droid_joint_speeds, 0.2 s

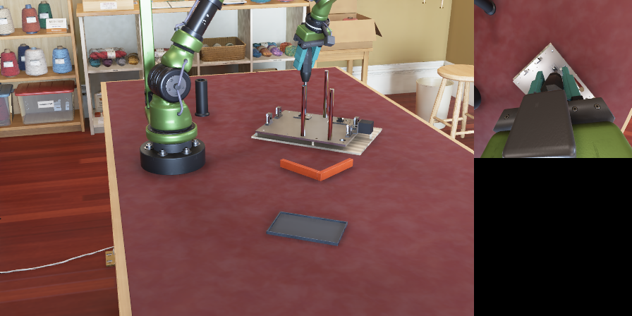R joints -17 29 -1 82 -131 -86 104, 425 214 190, -13 36 -93, 94 33 -1, 37. Camera -162 -1522 617, 20 91 -37, 98 -22 -1

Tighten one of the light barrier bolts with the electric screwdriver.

[-0.01, -0.01, 0.00, 0.02, 0.00, 0.01, 0.00, 0.78]
